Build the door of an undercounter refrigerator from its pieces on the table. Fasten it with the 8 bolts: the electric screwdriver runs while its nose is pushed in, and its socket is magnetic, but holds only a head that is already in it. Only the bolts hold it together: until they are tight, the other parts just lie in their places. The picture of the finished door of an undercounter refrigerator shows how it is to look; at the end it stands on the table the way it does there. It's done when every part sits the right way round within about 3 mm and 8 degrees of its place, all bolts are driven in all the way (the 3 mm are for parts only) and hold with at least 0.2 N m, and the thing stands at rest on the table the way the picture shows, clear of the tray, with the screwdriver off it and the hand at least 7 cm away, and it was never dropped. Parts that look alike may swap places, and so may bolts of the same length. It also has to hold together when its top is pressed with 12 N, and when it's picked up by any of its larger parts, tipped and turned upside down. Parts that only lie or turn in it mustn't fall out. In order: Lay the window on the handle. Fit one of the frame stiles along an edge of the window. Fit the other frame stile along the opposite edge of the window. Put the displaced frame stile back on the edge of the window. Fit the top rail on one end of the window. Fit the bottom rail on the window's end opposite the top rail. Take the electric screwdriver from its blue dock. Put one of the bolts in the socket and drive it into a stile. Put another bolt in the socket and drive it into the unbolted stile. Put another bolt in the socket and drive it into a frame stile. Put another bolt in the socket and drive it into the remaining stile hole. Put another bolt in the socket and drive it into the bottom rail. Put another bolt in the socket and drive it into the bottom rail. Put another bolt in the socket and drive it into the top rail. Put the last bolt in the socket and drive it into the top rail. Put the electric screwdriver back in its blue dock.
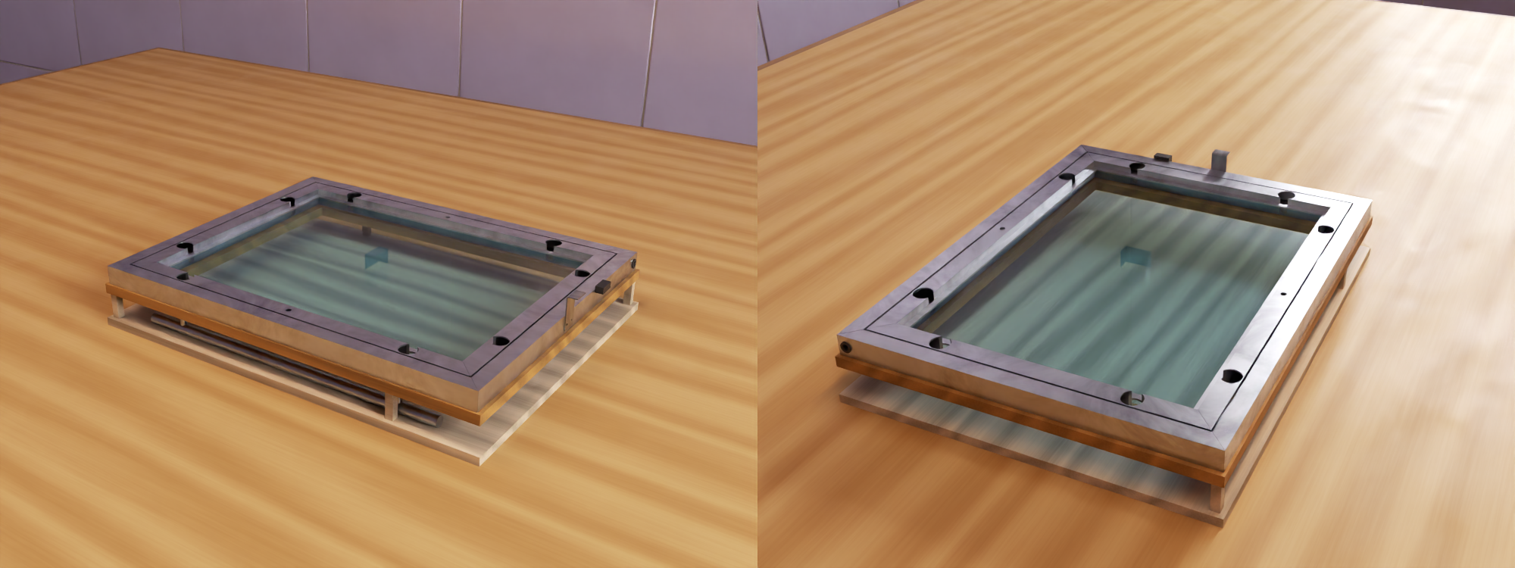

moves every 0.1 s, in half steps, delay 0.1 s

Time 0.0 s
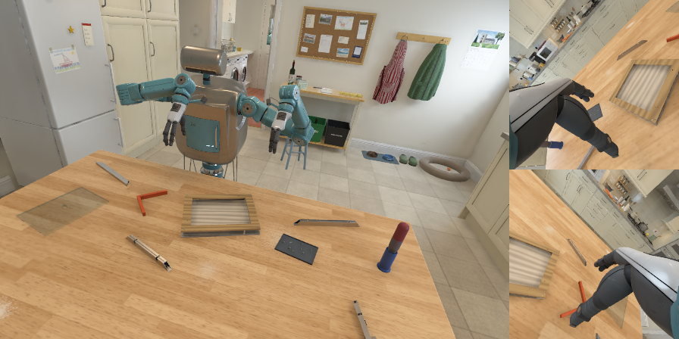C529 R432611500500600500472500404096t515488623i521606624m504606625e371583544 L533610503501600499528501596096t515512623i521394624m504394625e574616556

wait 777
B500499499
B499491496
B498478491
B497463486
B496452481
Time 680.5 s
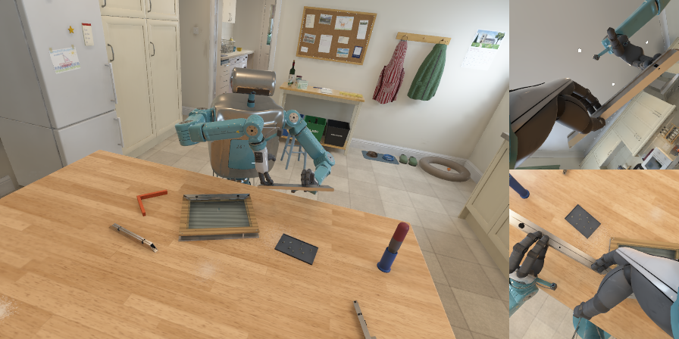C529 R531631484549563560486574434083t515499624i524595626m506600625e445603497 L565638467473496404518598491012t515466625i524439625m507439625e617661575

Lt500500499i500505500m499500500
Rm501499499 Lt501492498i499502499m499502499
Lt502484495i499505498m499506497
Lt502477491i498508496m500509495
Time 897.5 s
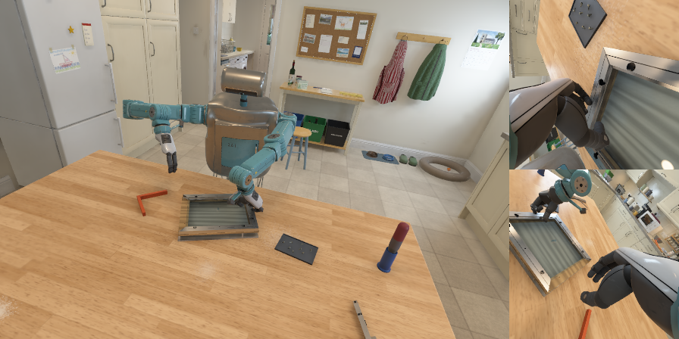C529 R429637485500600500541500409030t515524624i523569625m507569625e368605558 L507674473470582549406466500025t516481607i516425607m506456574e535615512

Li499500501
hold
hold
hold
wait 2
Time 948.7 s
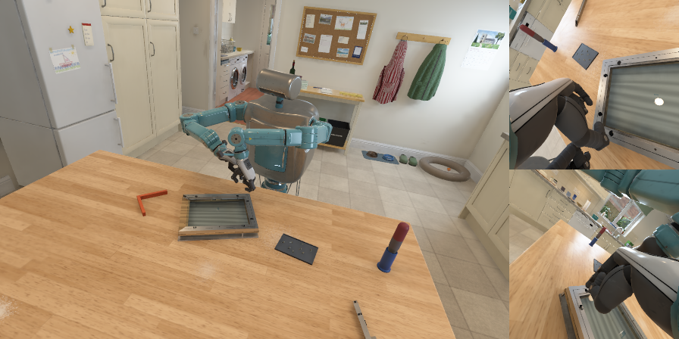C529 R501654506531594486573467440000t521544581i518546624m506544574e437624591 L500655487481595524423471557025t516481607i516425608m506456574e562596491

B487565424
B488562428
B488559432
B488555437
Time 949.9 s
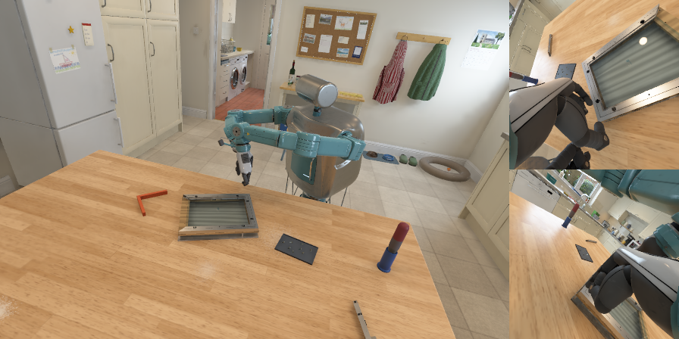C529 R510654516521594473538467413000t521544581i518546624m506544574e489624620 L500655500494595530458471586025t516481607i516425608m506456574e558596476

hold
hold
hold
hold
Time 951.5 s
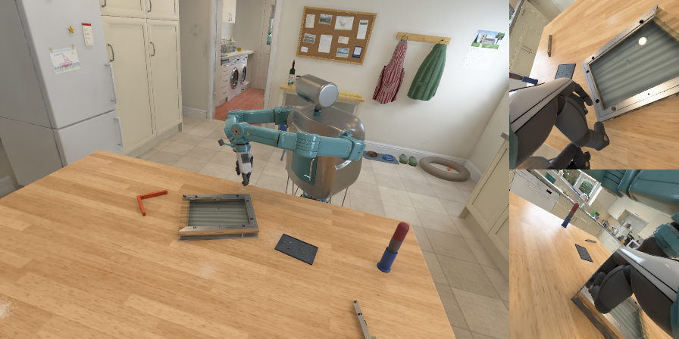C529 R510655516521594473538467413000t521544581i518546624m506544574e489624620 L500655500494595530458471586025t516481607i516425608m506456574e559596476

E616468
E620467
E606471
E577479
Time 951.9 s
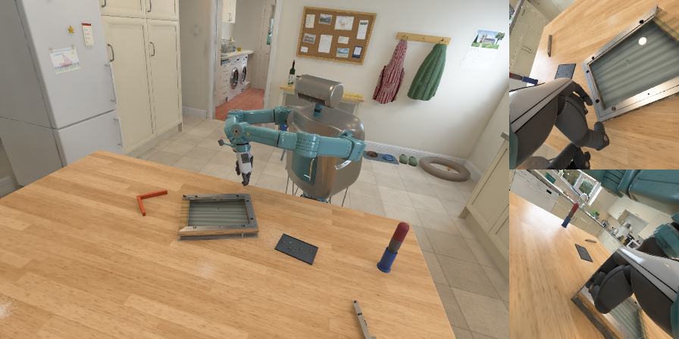C529 R510655516521594473538467413000t521544581i518546624m506544574e489624620 L500655500494595530458471586025t516481607i516425608m506456574e559596476

hold
hold
hold
hold
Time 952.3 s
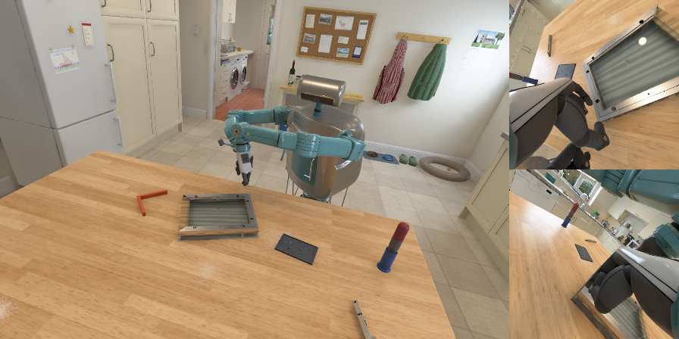C529 R510655516521594473538467413000t521544581i518546624m506544574e489624620 L500655500494595530458471586025t516481607i516425608m506456574e559596476

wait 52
Lt501501503i500497505m500500503
Lt502508512i501488514m499496520
Lt501519516i501477516m498475542
Lt499527513i506477511m499451545
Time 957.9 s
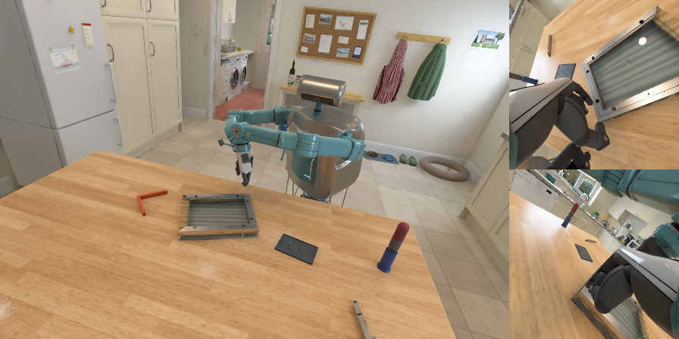C529 R510655516521594473538467413000t521544581i518546624m506544574e489624620 L500655500494595530458471586033t518485614i516417618m506456586e559596476

Lt500523506i506485504m501443531
Lt498514500i506494501m502461511
Li503496500m502479501
hold
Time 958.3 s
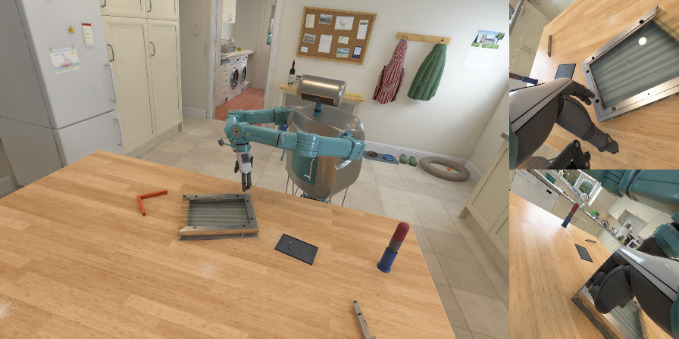C529 R510655516521594473538467413000t521544581i518546624m506544574e489624620 L500655500494595530458471586096t516511623i523396625m506397626e559596476

hold
hold
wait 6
Lt500494501i500504501m500502500
R496498506500504500500 L505500493500504500500t500488501i500511501m500508500
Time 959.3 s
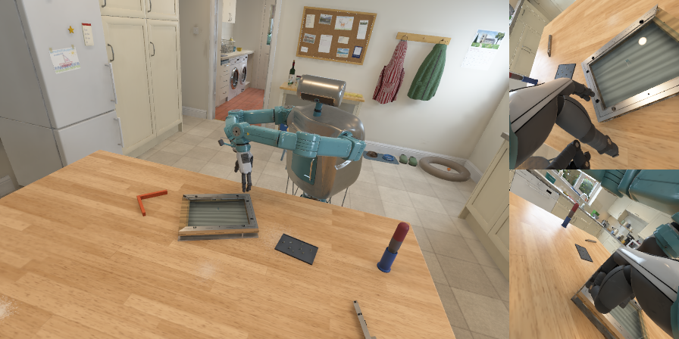C529 R510655516521594473537467413000t521544581i518546624m506544574e489624620 L500655500494595530458471586096t515509624i524397625m507394625e559596476

R490494516503508501500 L511500481499508498500t500484501i500515501m500512500
R480490528505514502500 L522502464501516497500t500486501i500513501m500512500
R473488540507520501500 L532504448500522496500t500487500i500512500m500512500
R466484553510528502500 L542504432499530494500t500487500i500511500m500512500
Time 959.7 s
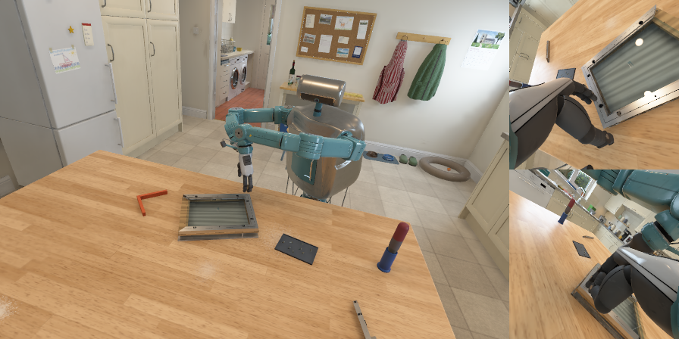C529 R506653522518595474529470409000t521544581i518546624m506544574e488621627 L505655493499595530467471590069t516493625i524412626m507408625e563596470

R459482565512532501500 L546504419499534494500t500488500i500510500m500512500
R456480569513534503500e513462570 L553504413501536493500t500489500i500511500m500512500e563494437
R456480569513534503500 L556504411501538493500t500491500i500512500m500512500
R456480569513534503500 L557502413498538492500t500492500i500506500m500512500
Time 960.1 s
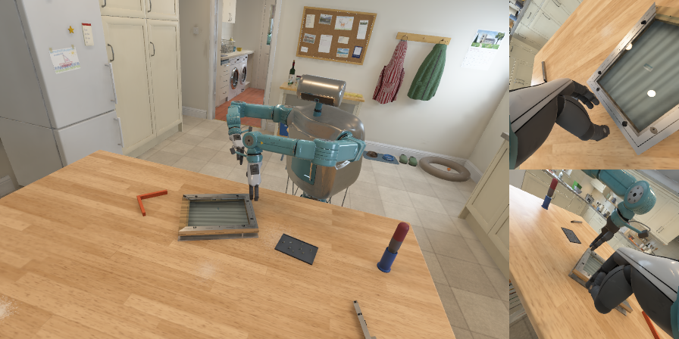C529 R497649536510597479506478403000t521544581i518546624m506544574e491614641 L517656476512595529490472596041t515480624i524426626m507423626e576595457

R454480568513534500500 L557504413498538492500t500498500i500506500m500505500
R452480569513534500500 L555504414498538492500t500497500m500505500e574498456
R452478569513534503500e522476549 L555502414501538493500t500498499i500504499m500502499
R454478568513536503500 L554500417501538493500t500492499i500505499m500505499
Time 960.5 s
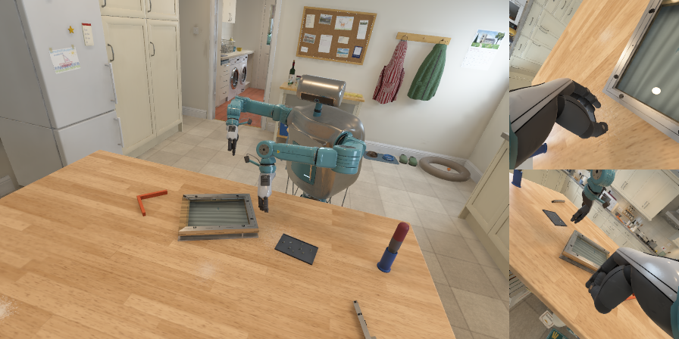C529 R487645551505599485481486403000t521544581i518546624m506544574e495610653 L529657457524594523516472595030t515476624i524432626m507430625e592595447

R455478567514536502500 L554500415499536494500t500499500i500500499m500501500
R455482567514534502500 L554502415498536492500i500498500
R454482565513534503500 L553502418498538492500
R459482561513532503500 L554502419499538494500e566506485
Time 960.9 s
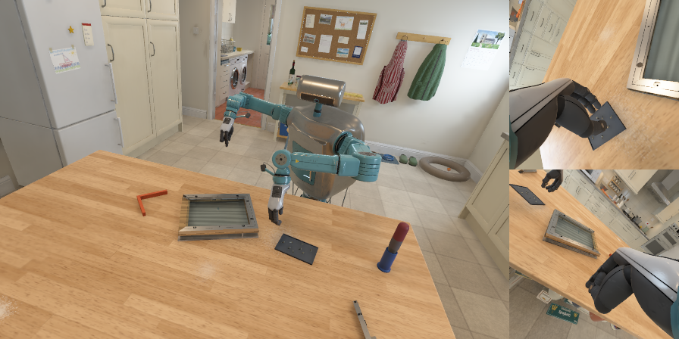C529 R477640566501600494457495410000t521544581i518546624m506544574e500607661 L542657439535593515539471587027t515474624i524432625m507432625e607598442

R466482553510526502500e513488518 L555502419499538494500
R474486538508520503500 L554502417498538492500
R484490526505514502500 L554504417498538492500
R493496513 L554504417499538494500
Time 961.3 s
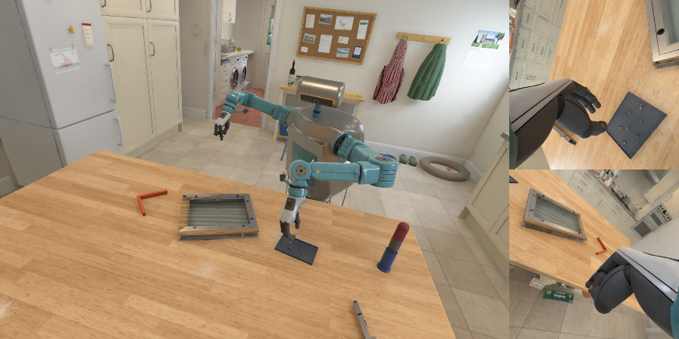C529 R471637574499600499443499418000t521544581i518546624m506544574e503605664 L554658421542591504560469574028t515474624i524431625m507431625e620601439

R497498504502502499500 L555504419501538493500e549510500
L554502417500538491500
L556502416498538492500
R500504500 L556504416499538494500
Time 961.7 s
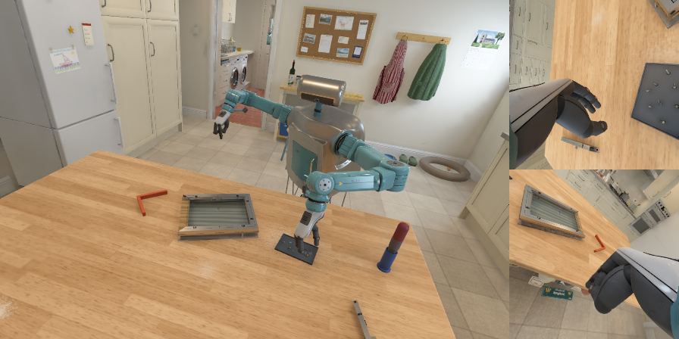C529 R471637575500600500443499418000t521544581i518546624m506544574e503604664 L566658402547588492576465554028t515474624i524431625m507431625e629603440

L555502419499538494500
L558502419498538492500
L555502419498538492500
L556504416499538494500e497500499
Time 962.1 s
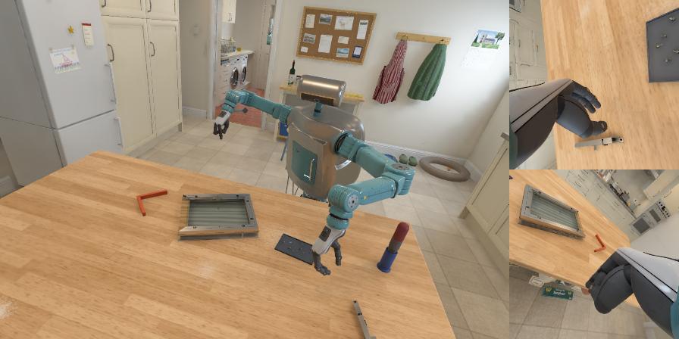C529 R471637575500600500443500418000t521544581i518546624m506544574e503604664 L580659382547585478587460529028t515474624i524431625m507431625e633606440

Re499506498 L555504414499540494500
L555504419498538492500
L552510425498536492500
L541518439497530495500
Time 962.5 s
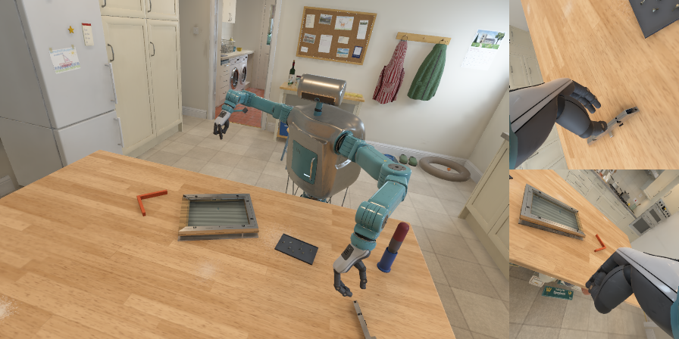C529 R471637575500600500443500418000t521544581i518546624m506544574e503605664 L590660366544584467590456508028t515474624i524431625m507431625e628606439

L534528452498522496500
L523536470498514496500
L511540486
L504534496
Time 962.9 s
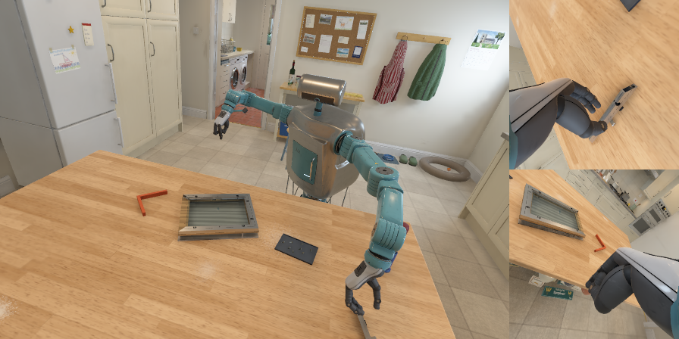C529 R471637575500600500443500418000t521544581i518546624m506544574e503605664 L595667359541583462589454498028t515474624i524431625m507431625e620610439

L502526499
L502514499
hold
hold
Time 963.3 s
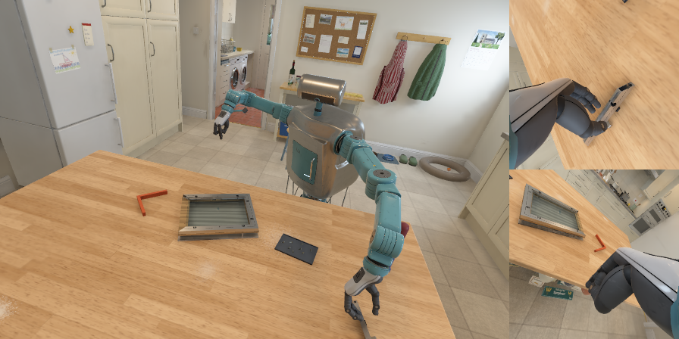C529 R471637575500600500443500418000t521544581i518546624m506544574e503605664 L595670359542582462589454498028t515474624i524431625m507431625e620612439

L500500500
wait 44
L500502500
L500506500
L498512501
L498522501500502500500
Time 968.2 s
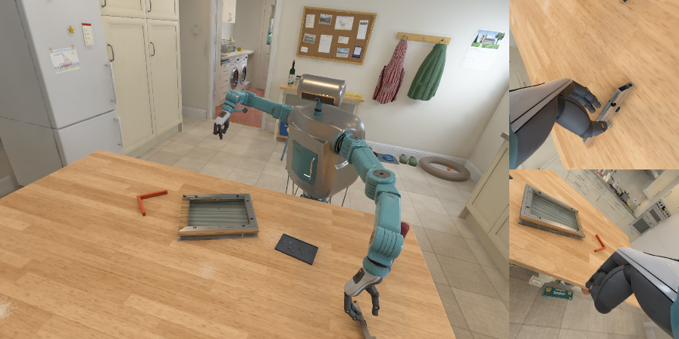C529 R471637575500600500443500418000t521544581i518546624m506544574e503605664 L595671359542582462589454498028t515474624i524431625m507431625e620612439

L496530502
L496532500
L496530500
L500524500
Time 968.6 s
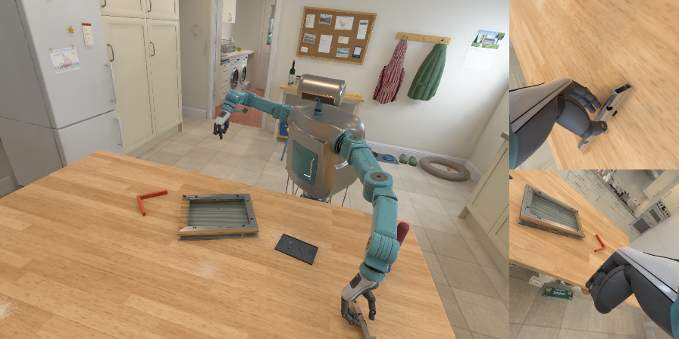C529 R471637575500600500443500418000t521544581i518546624m506544574e503605664 L594678359541582461589454497028t515474624i524431625m507431625e618616439

L502516499
L501510497499500503500
L501504497
L502502499500500500500
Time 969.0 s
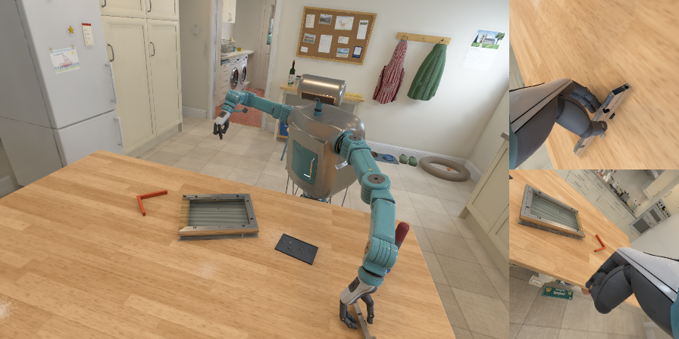C529 R471637575500600500443500418000t521544581i518546624m506544574e503605664 L595680358540583461589455497028t515474624i524432625m507431625e617617439

L502500499
Li500500501
hold
Lt500498500i500501500m500503500
L500502500t500495500i500506500m500505500
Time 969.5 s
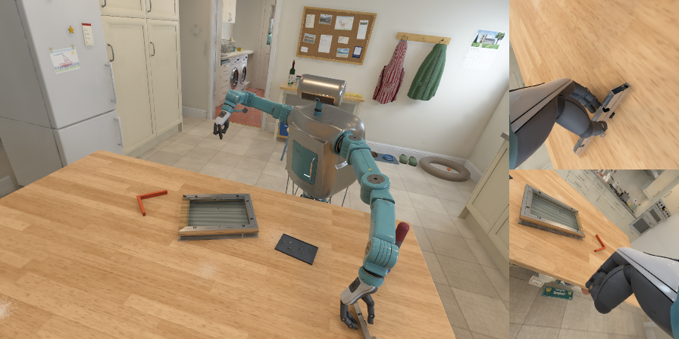C529 R471637575500600500443500418000t521544581i518546624m506544574e503605664 L595680358541583461589455497028t515474624i524432626m507431625e617617439

Lm500505500
Lt500496500i500505500m500505500
Lt500496500i500506500m500505500
Lt500496500i500506500m500505500
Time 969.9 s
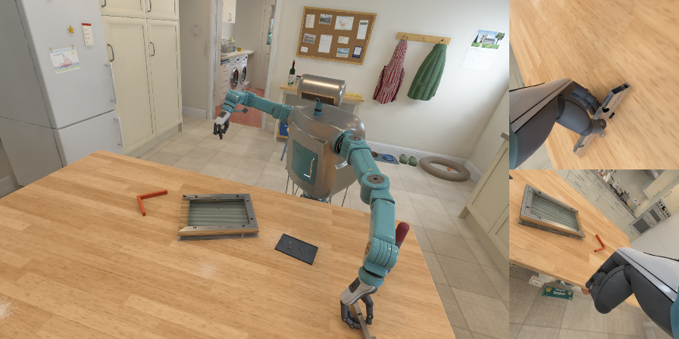C529 R471637575500600500443500418000t521544581i518546624m506544574e503605664 L595680358541583461589455497017t516469624i524438626m507437625e617617439

Lt500496500i500506500m500505500
Lt499501500i500501500m500505500
Lt500499499i500502499m500501499
Lt500491497i499505498m500503498
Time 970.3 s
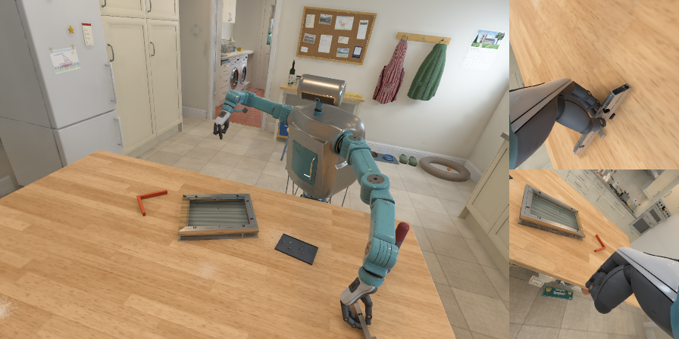C529 R471637575500600500443500418000t521544581i518546624m506544574e503605664 L595680358541583461589455497012t515469625i524442626m507442626e617617439

Lt501482495i499508497m499505497
Lt502478493i498510496m499508496
Lt502480493m499509496
Li498511496
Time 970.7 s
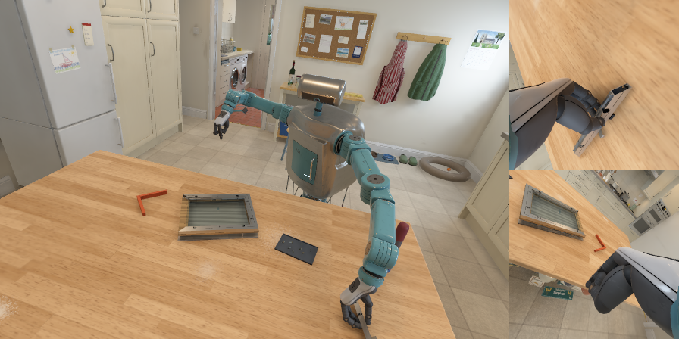C529 R471637575500600500443500418000t521544581i518546624m506544574e503605664 L595680358541583461589455497009t515466624i524442625m506442625e617617439

hold
hold
Li497511496
L500496500
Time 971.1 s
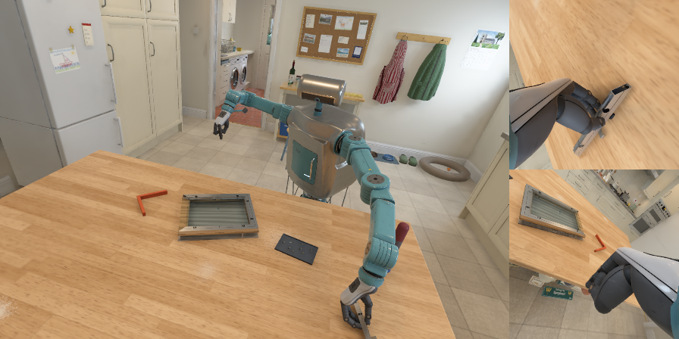C529 R471637575500600500443500418000t521544581i518546624m506544574e503605664 L595680358541583461589455497008t515466624i525443626m506442625e617617439

L500492500
L502486499
L502478499
L500470500
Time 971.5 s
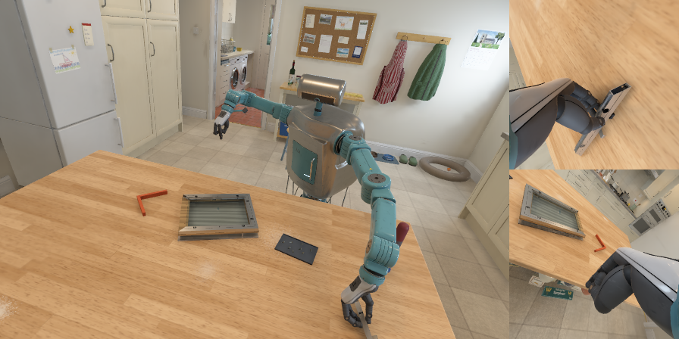C529 R471637575500600500443500418000t521544581i518546624m506544574e503605664 L595677358541583461589455497008t515466624i524443626m506442625e618616439

L500468500
L500474500
L500482500
hold
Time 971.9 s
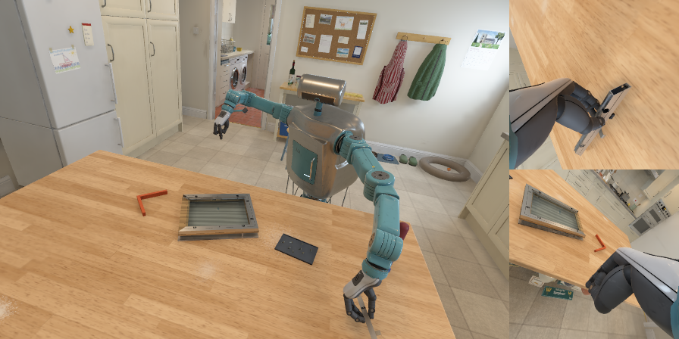C529 R471637575500600500443500418000t521544581i518546624m506544574e503605664 L595672358541583461589455497008t515466624i524443626m506442625e619613439

hold
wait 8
Lt503482493
hold
hold
